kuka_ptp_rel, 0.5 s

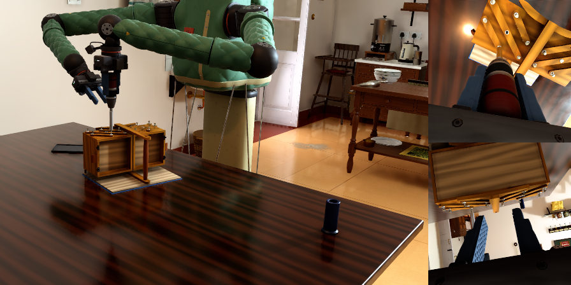R joints 79 53 -99 117 -71 27 140, 673 -46 238, 8 83 -56, -99 10 0, 33. L joints 76 40 -73 101 81 -99 149, 797 154 315, 0 -1 -100, -100 0 0, 35. Torso joints 757. Camera 1955 1449 631, -78 -57 -27, -60 80 5

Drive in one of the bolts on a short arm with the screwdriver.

L: PTP_REL {A1 -0.07, A2 0.11, A3 0.01, A4 0.12, A5 -0.02, A6 0.03, A7 0.01}
L: GRIP(25.4)
